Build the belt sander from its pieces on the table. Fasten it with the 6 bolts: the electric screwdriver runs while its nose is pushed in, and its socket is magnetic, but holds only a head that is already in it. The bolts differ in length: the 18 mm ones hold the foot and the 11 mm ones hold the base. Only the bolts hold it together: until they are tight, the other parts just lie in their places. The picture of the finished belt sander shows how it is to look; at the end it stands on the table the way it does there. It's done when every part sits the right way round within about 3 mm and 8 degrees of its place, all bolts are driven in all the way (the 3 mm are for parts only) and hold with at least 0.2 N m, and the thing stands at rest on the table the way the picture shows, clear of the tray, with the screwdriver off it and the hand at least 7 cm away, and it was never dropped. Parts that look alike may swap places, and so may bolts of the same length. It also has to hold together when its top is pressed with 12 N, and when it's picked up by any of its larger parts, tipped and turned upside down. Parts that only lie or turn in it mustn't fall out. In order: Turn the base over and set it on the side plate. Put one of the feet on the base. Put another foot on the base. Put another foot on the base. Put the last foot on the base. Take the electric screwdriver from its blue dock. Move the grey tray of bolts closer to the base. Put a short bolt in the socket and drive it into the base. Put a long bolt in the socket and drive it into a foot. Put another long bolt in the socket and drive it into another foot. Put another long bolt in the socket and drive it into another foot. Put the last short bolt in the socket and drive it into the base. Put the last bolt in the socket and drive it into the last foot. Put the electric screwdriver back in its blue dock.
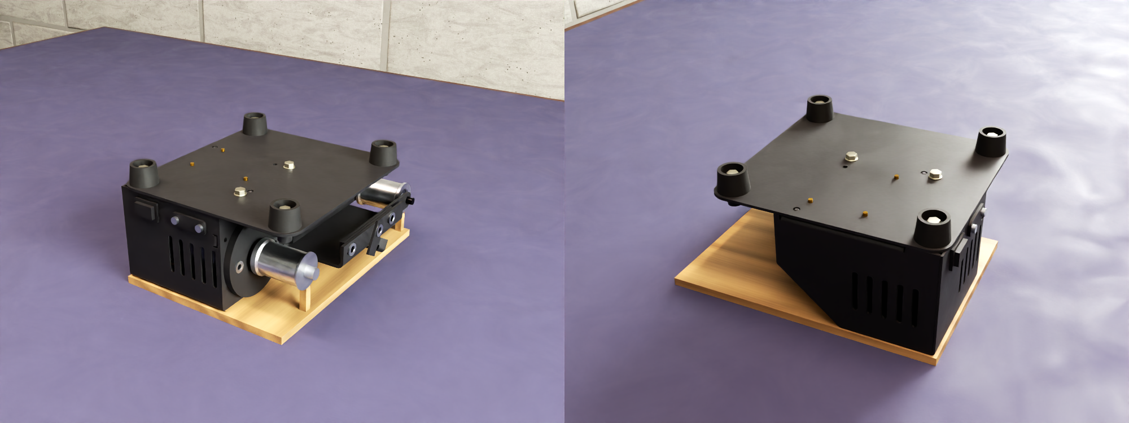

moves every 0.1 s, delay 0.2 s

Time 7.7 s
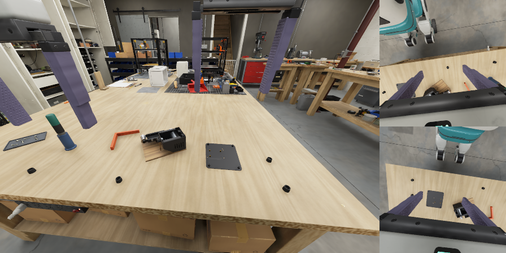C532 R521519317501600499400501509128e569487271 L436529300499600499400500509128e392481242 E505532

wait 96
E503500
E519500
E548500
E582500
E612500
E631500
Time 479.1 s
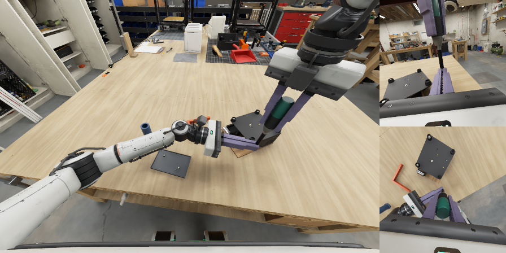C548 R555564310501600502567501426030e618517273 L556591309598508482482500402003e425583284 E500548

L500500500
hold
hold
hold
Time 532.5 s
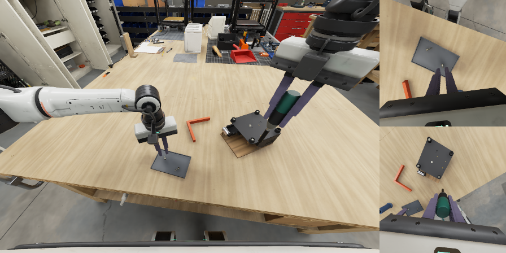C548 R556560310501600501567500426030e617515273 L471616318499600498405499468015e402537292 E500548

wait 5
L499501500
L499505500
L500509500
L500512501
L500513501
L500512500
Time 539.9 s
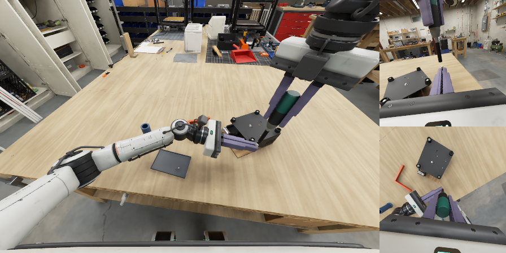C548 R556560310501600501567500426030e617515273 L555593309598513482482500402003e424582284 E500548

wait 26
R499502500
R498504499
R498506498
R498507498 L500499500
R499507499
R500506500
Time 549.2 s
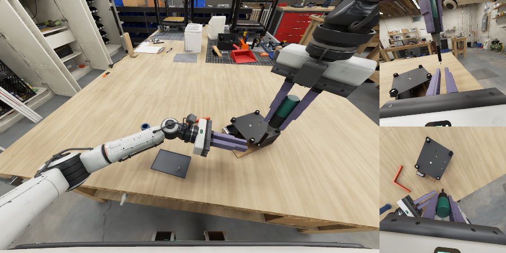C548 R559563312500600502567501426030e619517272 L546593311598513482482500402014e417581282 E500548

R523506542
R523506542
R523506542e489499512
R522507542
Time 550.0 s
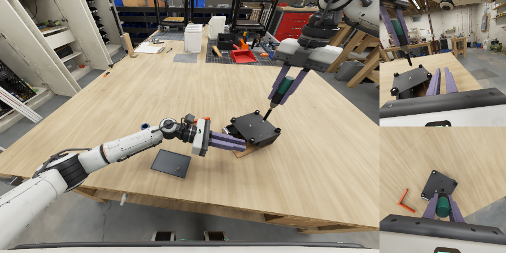C548 R578569347500600500567500425030e610520282 L545593310598513482482500402014e417581282 E500548

R500510503
R499505501
hold
R500499499
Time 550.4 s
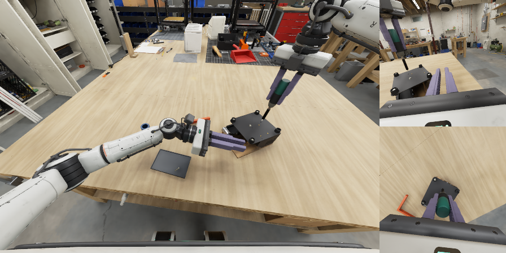C548 R580575351501600501567501426030e609522283 L545593310598513482482500402014e417581282 E500548

hold
hold
hold
hold
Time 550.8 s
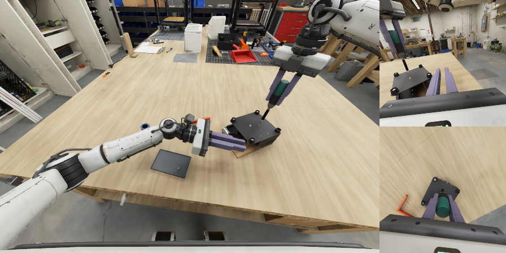C548 R580575351501600501567501426030e610522283 L545593310598513482482500402014e417581282 E500548

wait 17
R500500500
R500501501
R501501501
hold
hold
hold
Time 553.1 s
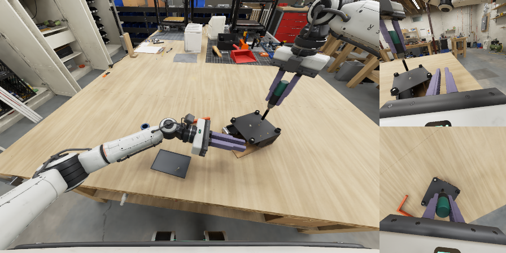C548 R580575351501600501567501426030e609522283 L545593310598513482482500402014e417581282 E500548

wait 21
R499499499
hold
hold
hold
hold
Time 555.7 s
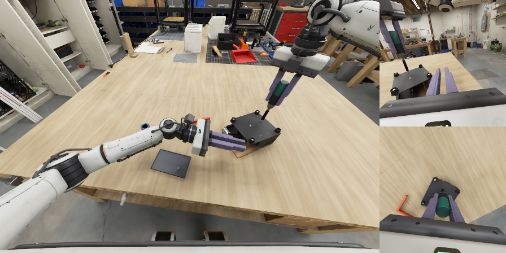C548 R580575351501600501567501426030e610522283 L545593310598513482482500402014e417581282 E500548

hold
hold
hold
hold
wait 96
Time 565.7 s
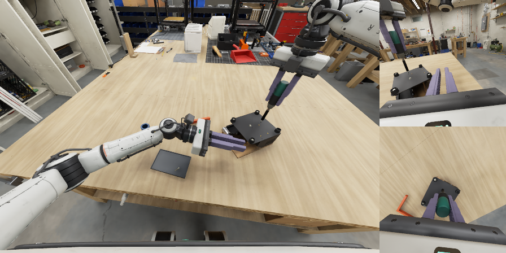C548 R580575351501600501567501426030e610522283 L545593310598513482482500402014e417581282 E500548

hold
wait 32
R500502499 L500503500e499501502
R500506499 L500506500
R500506500 L500506500
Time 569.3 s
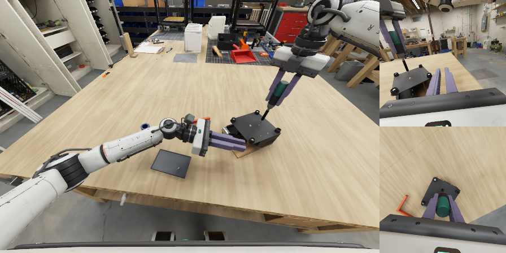C548 R580575351501600501567501426030e610522283 L545593310598513482482500402014e417581282 E500548

L500503500
hold
hold
hold
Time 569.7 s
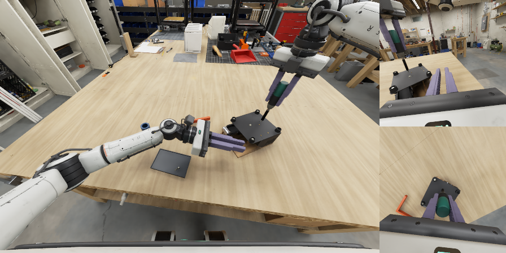C548 R580575351501600501567501426030e610522283 L545594311598513482482500402014e417581282 E500548

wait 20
R500502500 L500499500
R500499500 L500496500
R500497500e500495500 L500494500e501494499
hold
hold
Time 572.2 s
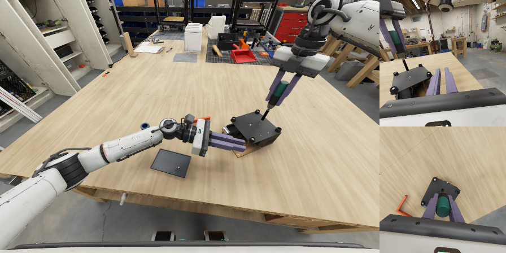C548 R580576351501600501567500426030e610523283 L545594310598513482482500402014e417582282 E500548

hold
hold
hold
hold
hold
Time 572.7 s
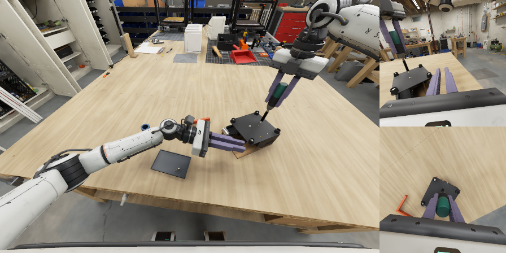C548 R580577351501600501567501426030e610523283 L545594310598513482482500402014e417582282 E500548

hold
L500500500
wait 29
R500499501
hold
hold
hold
hold
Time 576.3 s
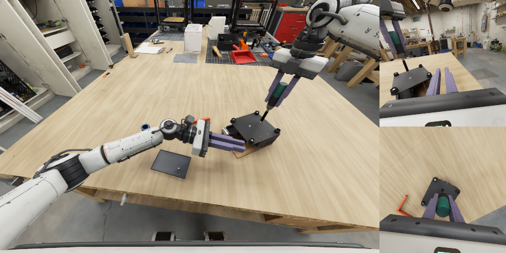C548 R580577351501600501567501426030e610523283 L545594310598513482482500402014e417582282 E500548

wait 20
R500502500 L500503500
R500504500 L500505500
R500504500 L500504500e499506501
hold
hold
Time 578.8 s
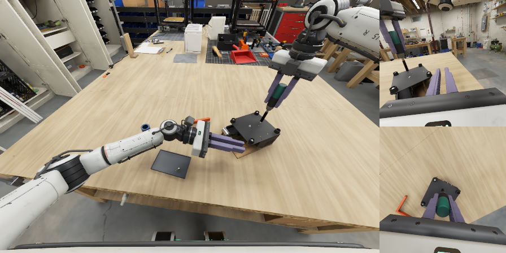C548 R580577351501600501567501426030e610522283 L545594310598513482482500402014e417581282 E500548

hold
hold
hold
hold
hold
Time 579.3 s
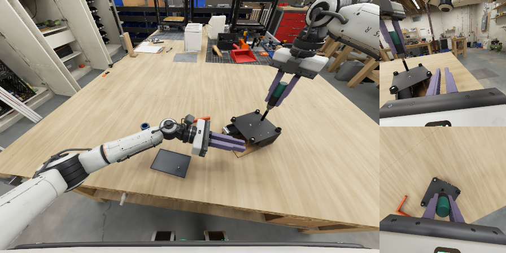C548 R580576351501600501567500426030e610523283 L545594310598513482482500402014e417582282 E500548

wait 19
R500502500
R500504500
R500506500
R500507500
R500507500
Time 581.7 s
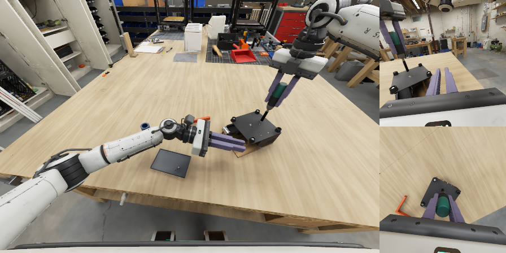C548 R580577351501600501567500426030e610523283 L545594311598513482482500402014e417582282 E500548

hold
R500506500
R500507500
hold
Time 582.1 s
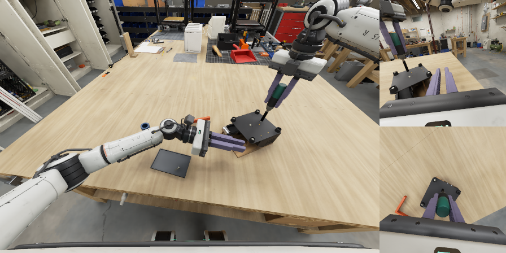C548 R580578351501600501567500426030e610524283 L545594311598513482482500402014e417582282 E500548

hold
R500507500
hold
R500507500
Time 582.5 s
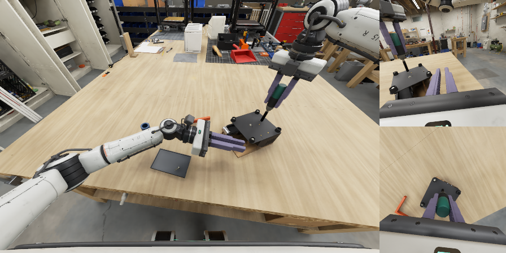C548 R580578351501600502567501426030e610524283 L545594311598513482482500402014e417582282 E500548

hold
R500507500
R500508500
hold
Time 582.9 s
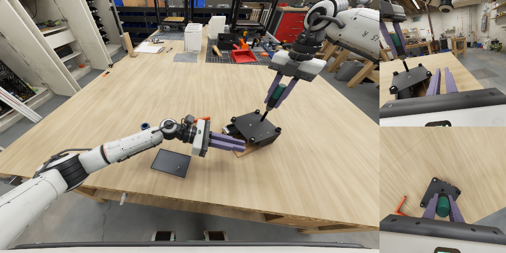C548 R580578351501600502567501426030e610524283 L545594311598513482482500402014e417582282 E500548

hold
hold
hold
hold
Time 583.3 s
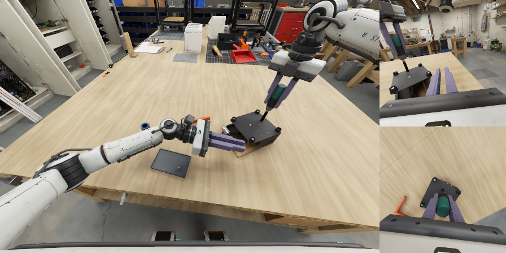C548 R580578351501600502567501425030e610524283 L545594311598513482482500402014e417582282 E500548

hold
R500508500
hold
hold
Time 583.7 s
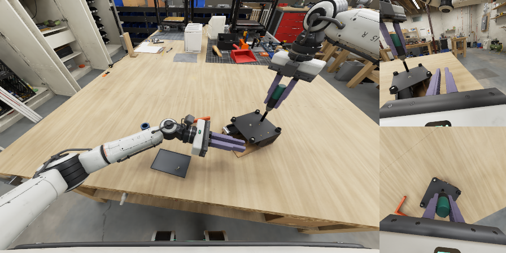C548 R580578351501600502567501425030e610524283 L545594311598513482482500402014e417582282 E500548

hold
hold
hold
hold
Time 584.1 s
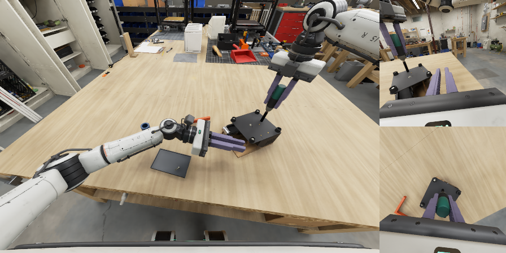C548 R580579351501600502567501425030e610524283 L545594311598513482482500402014e417582282 E500548

hold
R500508500
hold
hold
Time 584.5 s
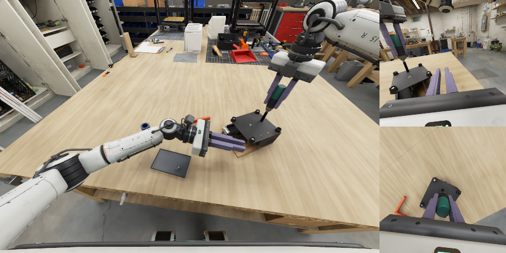C548 R580579351501600502567501425030e610524283 L545594311598513482482500402014e417582282 E500548

hold
hold
hold
hold
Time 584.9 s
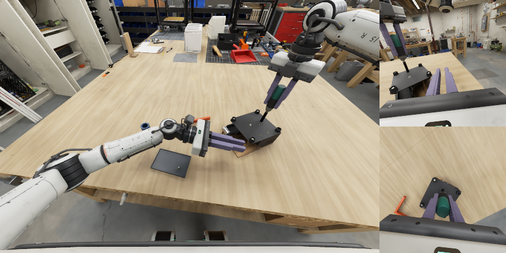C548 R580579351501600502567501426030e610524283 L545594311598513482482500402014e417582282 E500548

hold
hold
hold
hold
R500508500
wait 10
Re498536505
Le500500500
Re500516501
Le502497498
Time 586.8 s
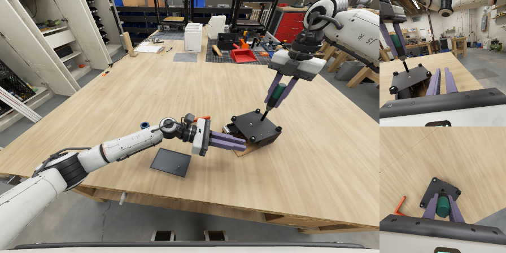C548 R580578351501600502567500426030e609531284 L545592311598513482482500402014e417582282 E500548

Re501506500
R500506500 L501498501
R500502500 L501497500e500495500
R500499500 L500492501
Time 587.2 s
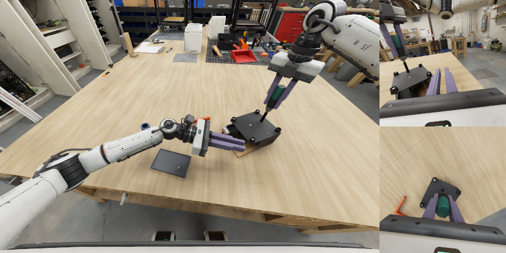C548 R580579351501600502567501425030e609533285 L545594311598513482482500402014e417582282 E500548

R500500500 L500494500
L500499500
hold
R500502500
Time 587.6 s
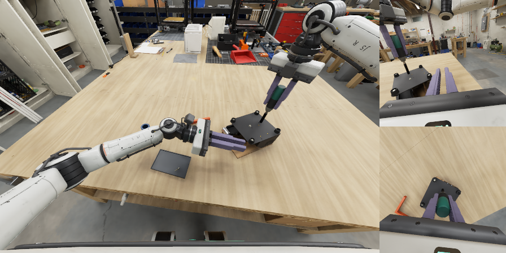C548 R580579351501600501567500425030e609533284 L545592310598513482482500402014e417581283 E500548

hold
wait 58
R500500500 L496502499499500503500
R500496500 L489505498496500510500
R500489500 L479508496493501518500
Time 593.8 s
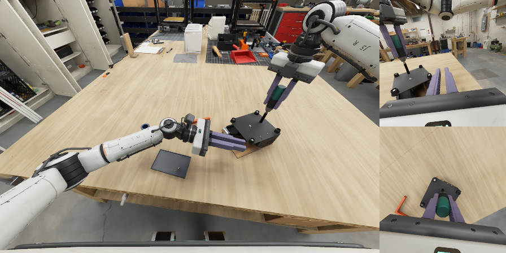C548 R580579351501600501567500425030e609533284 L544593310597516481482498402014e416580283 E500548

R500481499e499486500 L471512494491501525500
R498480496e501482498 L465515493490501529500
R495483491e504483495 L463515494490500530500
R490486483e507485491 L462515495491498530500
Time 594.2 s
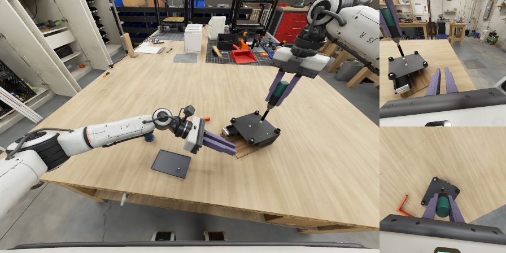C548 R580574350501600501567501425030e609529284 L533598308587544477484481403014e408561290 E500548

R485488475e510486488 L462513495493496529500
R482490469 L462512495495494528500
R481490468 L462511496498491528500
R481490468e508489489 L461512496500489529500
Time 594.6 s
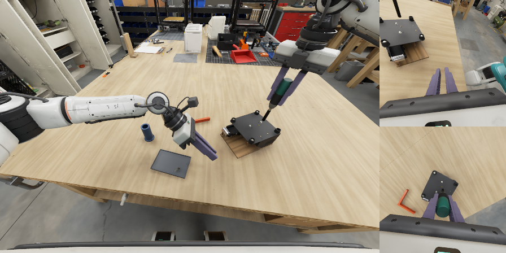C548 R574569340501600502567501426030e614523279 L516603306563574475502467406014e407541294 E500548

R481490468 L460511497503486529500
R481490468 L458511497506484530500
R481490469 L457512498508483530500
R482491469 L463512499507486525500
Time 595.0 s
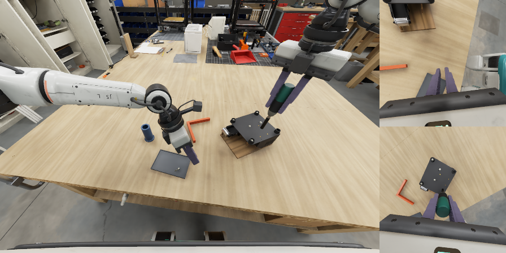C548 R564564325501600502567501426030e617520275 L496609304523597491539482409014e411522295 E500548

R481491470e501492496 L474512499505490517500
R482492474 L486513498503494510500
R486494479 L495515498
R491496486 L500512499
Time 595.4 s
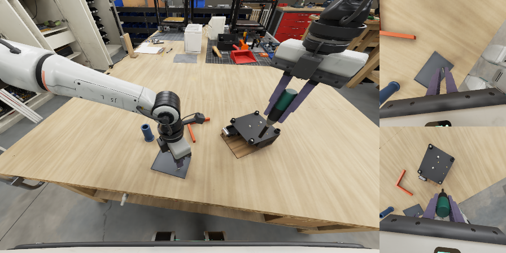C548 R557561313501600502567501425030e618517273 L487614304502600500552498415014e419515296 E500548

L501506500
L500501500
R500499500
R500499500
